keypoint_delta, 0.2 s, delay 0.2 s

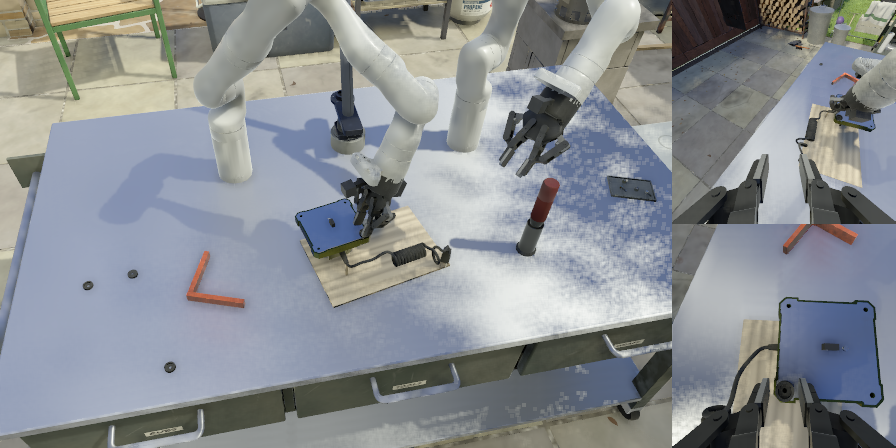R 65 925 844, -31 94 -15, -44 0 90, 31. L 354 733 831, -53 70 -47, -66 0 75, 33. Camera 1064, 0 74 67, 100 0 0

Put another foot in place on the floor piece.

R450470464500500500500500500 L500500500
